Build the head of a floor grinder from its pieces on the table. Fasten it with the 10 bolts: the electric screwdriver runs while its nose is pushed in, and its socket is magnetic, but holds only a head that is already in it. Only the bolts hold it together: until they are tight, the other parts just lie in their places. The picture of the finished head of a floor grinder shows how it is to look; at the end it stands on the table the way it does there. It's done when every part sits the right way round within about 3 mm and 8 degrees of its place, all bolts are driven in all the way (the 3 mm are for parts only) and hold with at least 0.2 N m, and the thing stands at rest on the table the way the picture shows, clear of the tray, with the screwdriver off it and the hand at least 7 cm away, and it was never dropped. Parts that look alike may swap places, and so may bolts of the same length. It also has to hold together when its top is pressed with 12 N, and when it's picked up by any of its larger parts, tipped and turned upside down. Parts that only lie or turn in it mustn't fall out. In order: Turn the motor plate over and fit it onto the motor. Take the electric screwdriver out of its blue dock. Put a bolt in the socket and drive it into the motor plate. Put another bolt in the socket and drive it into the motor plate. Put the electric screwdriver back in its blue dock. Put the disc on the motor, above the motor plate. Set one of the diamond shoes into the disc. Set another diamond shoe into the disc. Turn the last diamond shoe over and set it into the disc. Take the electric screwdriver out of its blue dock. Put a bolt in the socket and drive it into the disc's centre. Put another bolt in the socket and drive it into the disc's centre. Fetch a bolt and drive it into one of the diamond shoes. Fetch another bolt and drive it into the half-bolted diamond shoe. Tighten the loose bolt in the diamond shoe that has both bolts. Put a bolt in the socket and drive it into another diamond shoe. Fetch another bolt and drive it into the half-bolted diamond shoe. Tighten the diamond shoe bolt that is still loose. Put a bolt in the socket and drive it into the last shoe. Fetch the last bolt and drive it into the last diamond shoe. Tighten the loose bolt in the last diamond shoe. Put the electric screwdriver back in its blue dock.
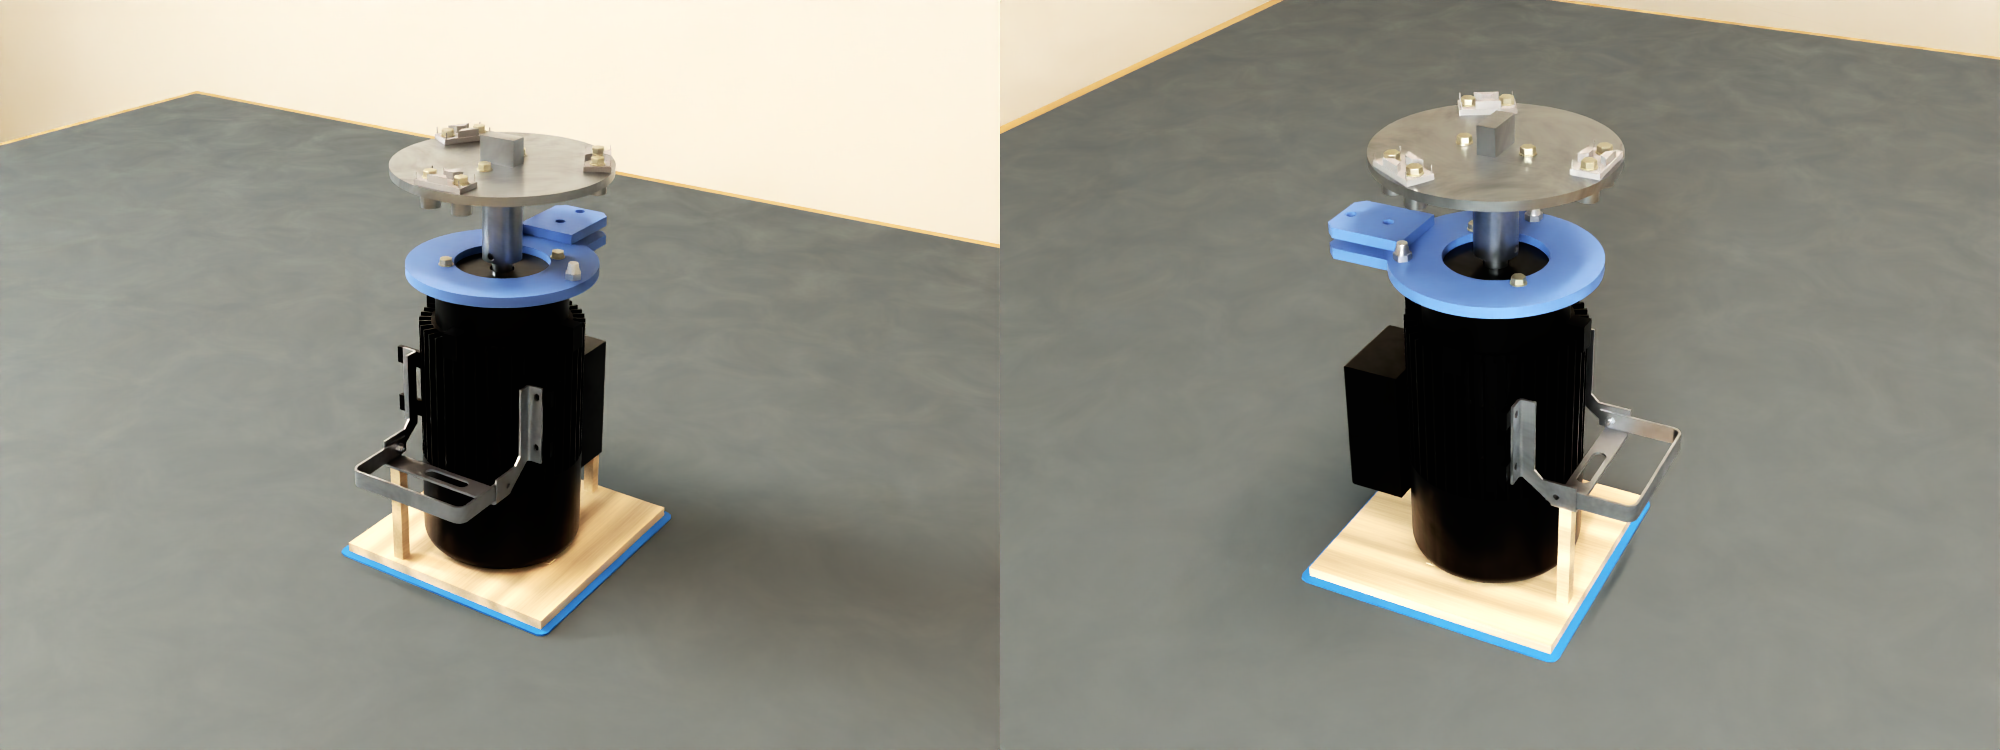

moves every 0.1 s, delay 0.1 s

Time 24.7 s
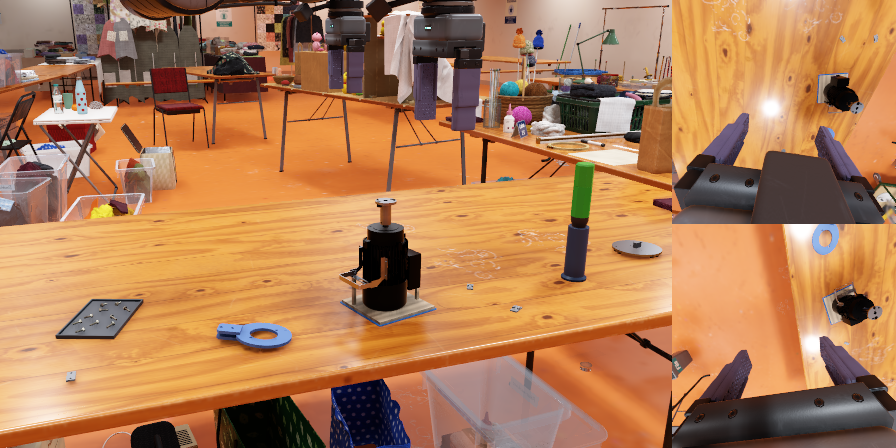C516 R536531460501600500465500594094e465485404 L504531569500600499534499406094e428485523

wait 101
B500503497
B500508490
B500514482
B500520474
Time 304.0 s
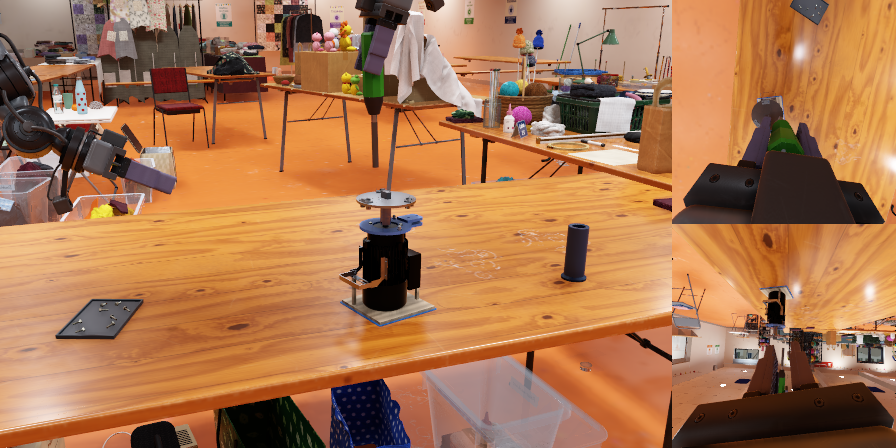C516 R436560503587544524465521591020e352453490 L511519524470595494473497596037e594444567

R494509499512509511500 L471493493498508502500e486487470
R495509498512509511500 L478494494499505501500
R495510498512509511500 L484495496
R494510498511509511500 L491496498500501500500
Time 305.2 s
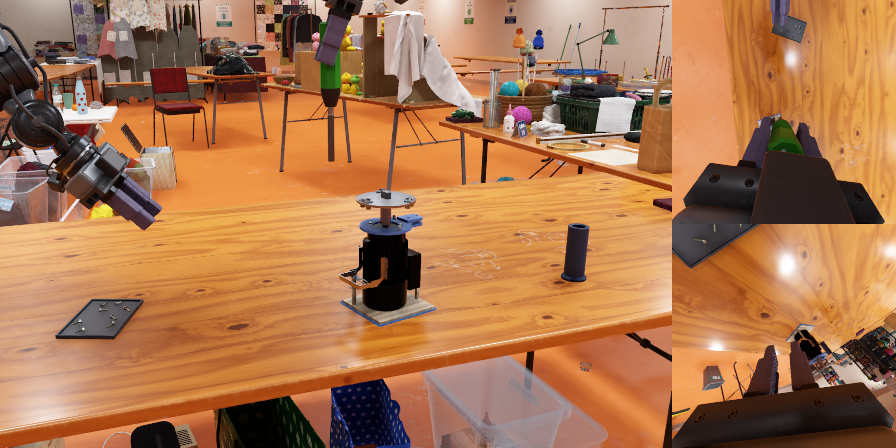C516 R427574500568572516517464592020e351452490 L496515520466594497489499599037e586441552

R493510498508513510495
R493509498508514510500
R494509499508514510500
R494510499507514509505
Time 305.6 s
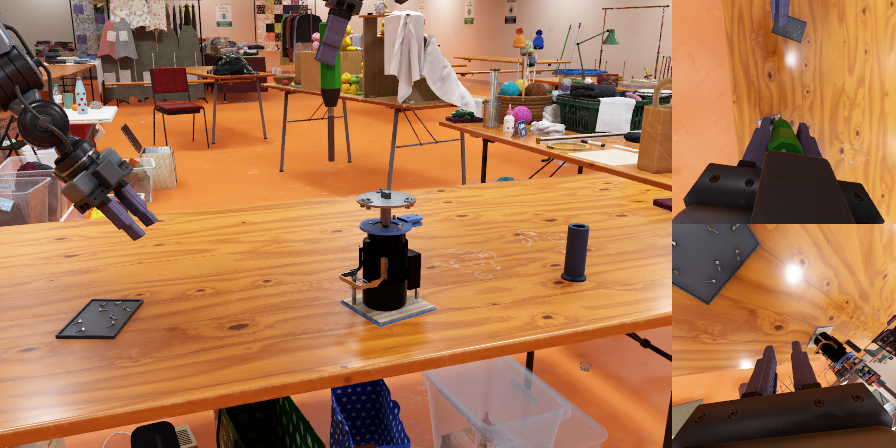C516 R424579499559580512541457581023e352453491 L496515520466594497489499599037e586441552

R494509498507514509500
R493509498507514510500
R494509497506515509500
R494509499505515509500
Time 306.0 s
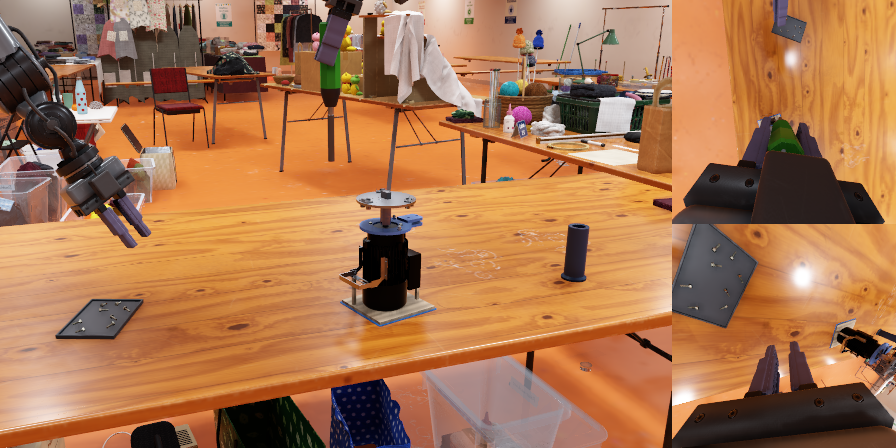C516 R421583499549587510564457564018e352455491 L496515520466594497489499599037e586441552

R493509498505515509503
R493508497504515509500
R493508498504515509496
R494509499504516508500e504505500
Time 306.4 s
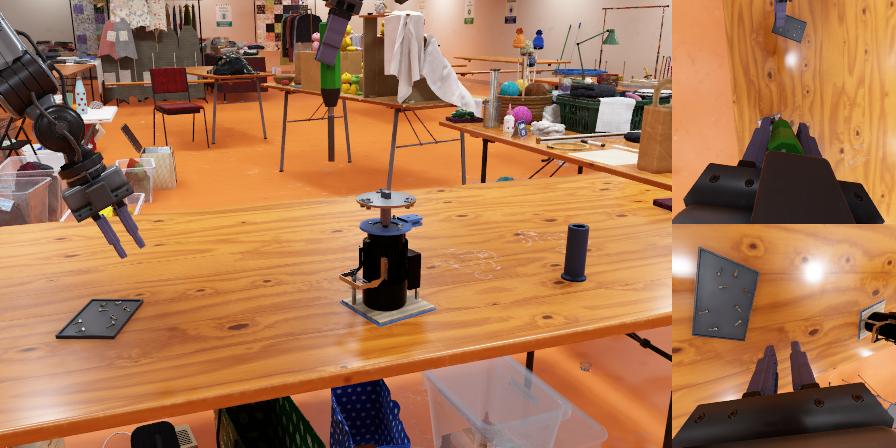C516 R417587498538592506582463543021e353457493 L496515520466594497489499599037e586441552

R494509498503516508500
R493509497503516508505
R493509498503517508500
R493508499502517508500
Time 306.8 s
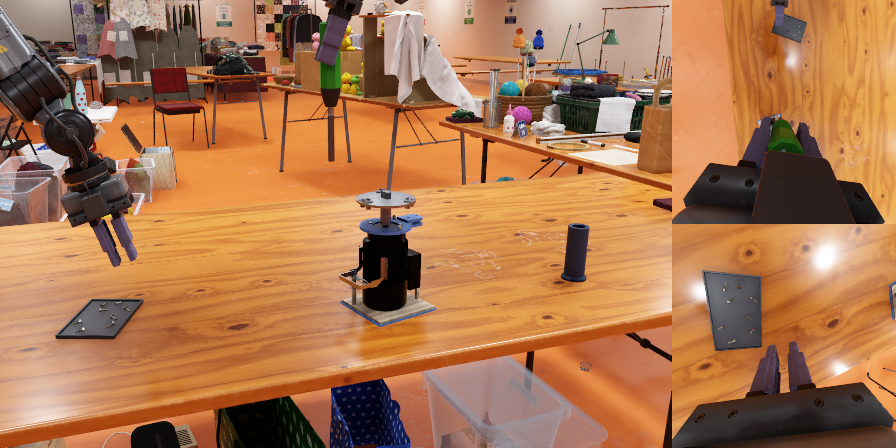C516 R414591497528596503594472519016e354460493 L496515520466594497489499599037e586441552

R493508498501517508500
R493509498501517507500
R494509498501516507500
R494508497500517508500
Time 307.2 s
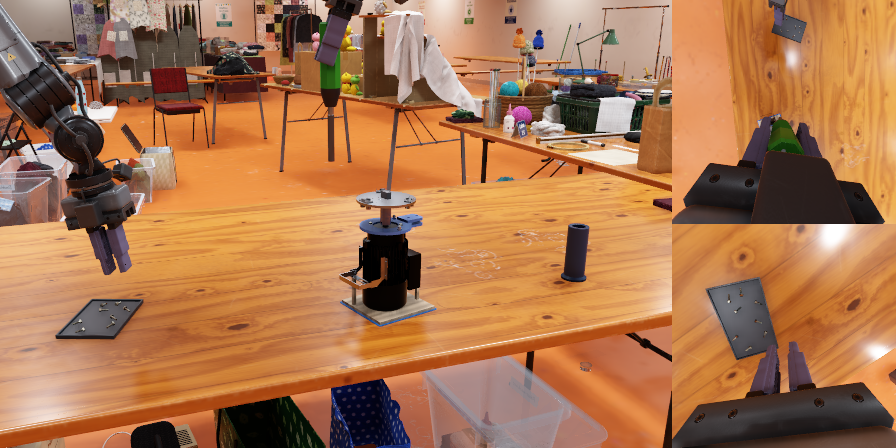C516 R411595497517599500598483493016e355463496 L496515520466594497489499599037e586441552

R493508498500517507500
R493510499499517507500
R493511499499516507503
R492516498499515506500
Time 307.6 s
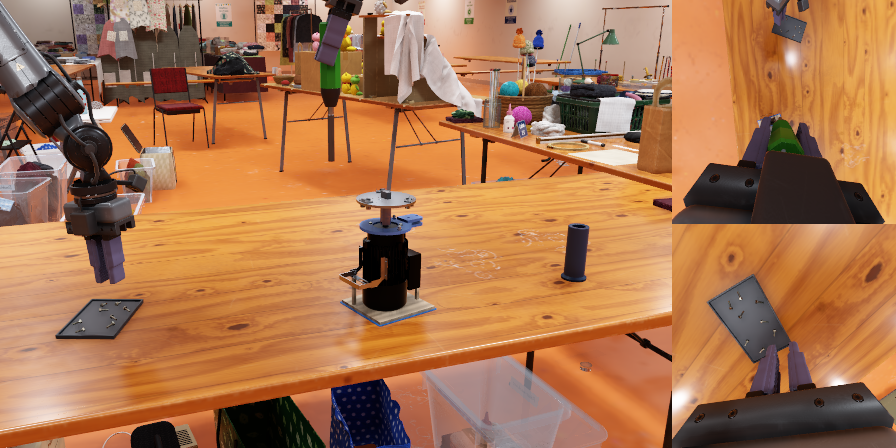C516 R408599496505600497594494467016e357468499 L495515520466594497489499599037e586441552

R491522496498514506494
R493528498499509504500
R496530499e516520506
R498524499
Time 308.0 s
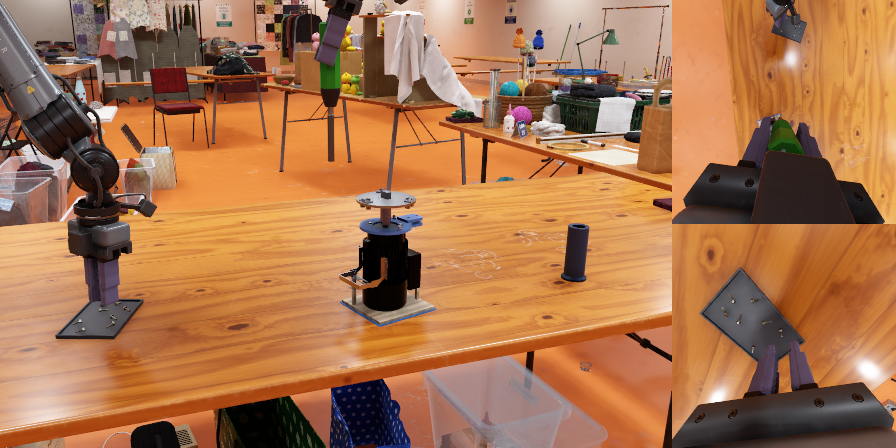C516 R404609496496600495586501449013e362476503 L496515520466594497489499599037e586441552

R499515498
R499507500
R500502500
hold
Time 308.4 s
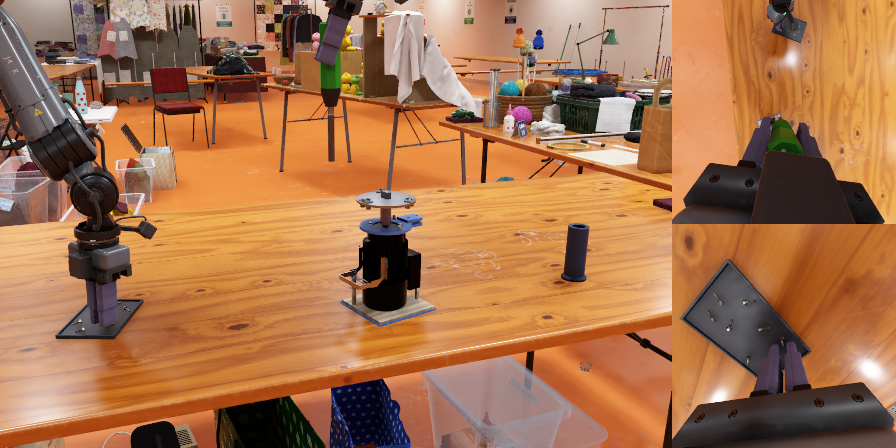C516 R403616495496600495586501449010e366481505 L496515520466594497489499599037e586441552

hold
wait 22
R500501500
R500503499
R500504499
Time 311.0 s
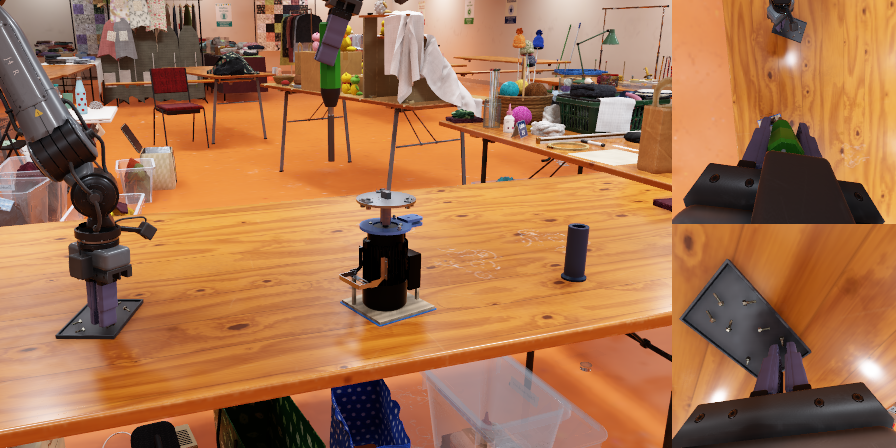C516 R403617495496600495586501449010e366481505 L496515520466594497489499599037e586441552

R500504500
R500503500
R500502500
R500501500
